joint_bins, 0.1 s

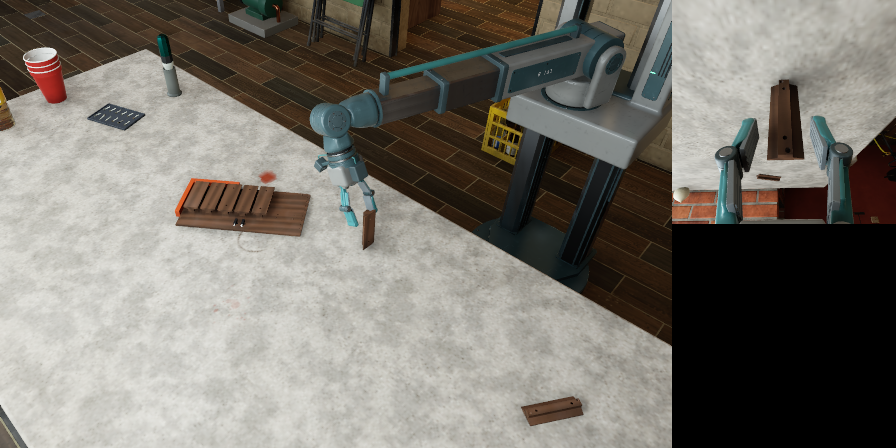R joints 19 91 139 139 24 -98 -107, 749 -139 88, 1 43 -90, -100 1 0, 52. Torso joints 555. Base. Camera 1471 478 936, -53 -51 -68, -69 72 0

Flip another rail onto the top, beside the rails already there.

124 129 127 127 114 130 132 138 128 128 128 128
